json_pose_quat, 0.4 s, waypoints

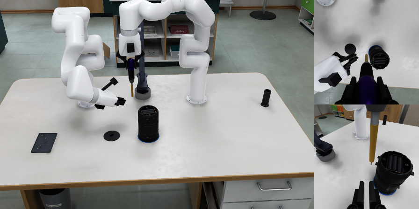R 375 -119 210, -43 75 -51, 87 50 -1, 8. L 350 -57 404, 0 1 -100, -9 100 1, 35. Camera 1772 -24 1119, -83 5 -56, 6 100 0
{"right": {"position": [0.375, -0.119, 0.210], "rotation": [0.430, -0.437, -0.751, -0.246], "gripper": 0.008}, "left": {"position": [0.350, -0.057, 0.404], "rotation": [0.000, 0.045, -0.999, -0.003], "gripper": 0.035}}

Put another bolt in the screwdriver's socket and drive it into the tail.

{"right": {"position": [0.398, -0.194, 0.226], "rotation": [0.419, -0.576, -0.689, -0.137], "gripper": 0.015}, "left": {"position": [0.368, -0.010, 0.389], "rotation": [0.001, 0.045, -0.999, -0.003], "gripper": 0.000}}
